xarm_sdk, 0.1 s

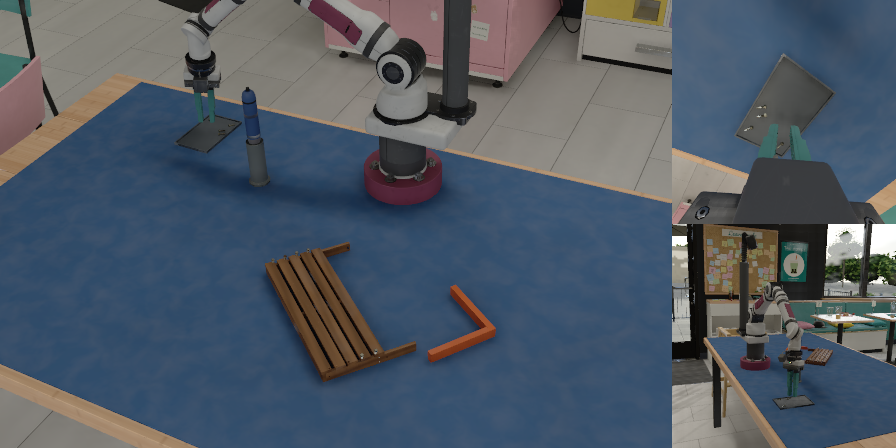R -7 -521 44, -6 -12 -99, 45 -89 8, 16. Camera 1446 665 1130, -68 -40 -61, -46 88 -6
arm.set_servo_cartesian([-7.3, -521.1, 43.6, 175.5, 6.2, 26.2])
arm.set_gripper_position(171)

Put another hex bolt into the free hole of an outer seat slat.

arm.set_servo_cartesian([-40.7, -536.9, 37.5, 173.2, 11.0, 22.3])
